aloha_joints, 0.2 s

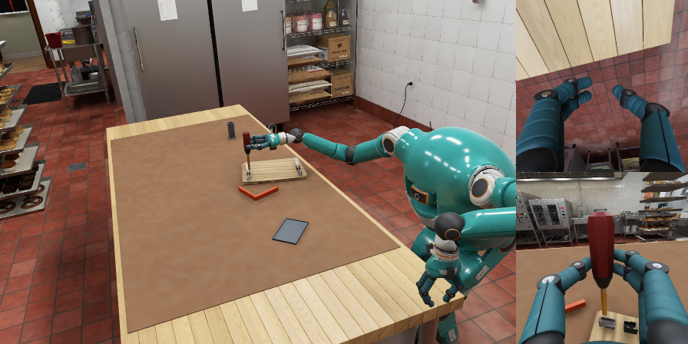R joints 27 59 39 94 67 -31 77, 618 -608 952, 100 -7 -2, -7 -100 2, 24, tips 0 -21 145, 12 21 146, -12 20 147. L joints 63 115 -31 120 -72 79 -163, 411 399 831, 0 0 -100, -96 27 0, 29, tips 0 24 145, 12 -22 146, -12 -23 146. Torso joints 311. Base. Camera 1092 1041 1669, -26 -85 -45, -94 33 -7
[1.097, 2.010, -0.549, 2.093, -1.249, 1.379, -2.838, 0.23, 0.000, 0.024, 0.145, 0.012, -0.022, 0.146, -0.012, -0.023, 0.146, 0.479, 1.023, 0.681, 1.646, 1.176, -0.535, 1.343, 0.19, 0.000, -0.021, 0.145, 0.012, 0.021, 0.146, -0.012, 0.020, 0.147, 0.311, 0.000, 0.000, 0.000]

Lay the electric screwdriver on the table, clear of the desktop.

[1.097, 2.012, -0.550, 2.094, -1.247, 1.376, -2.839, 0.23, 0.000, 0.024, 0.145, 0.012, -0.023, 0.146, -0.012, -0.023, 0.146, 0.499, 0.984, 0.667, 1.684, 1.055, -0.542, 1.428, 0.07, 0.000, 0.002, 0.136, 0.012, 0.002, 0.139, -0.012, 0.001, 0.139, 0.311, 0.000, 0.000, 0.000]
